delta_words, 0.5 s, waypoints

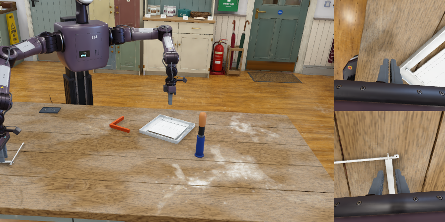R -722 832 1225, -1 100 1, 9 1 -100, 24. L 49 775 1798, 0 100 1, 16 1 -99, 4. Base. Camera 862, 2 42 91, 100 -4 0

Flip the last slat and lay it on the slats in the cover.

R right 4 down 18 near 1 tipaway 0 close 4 L right 0 tipnear 1 open 3 B500499500
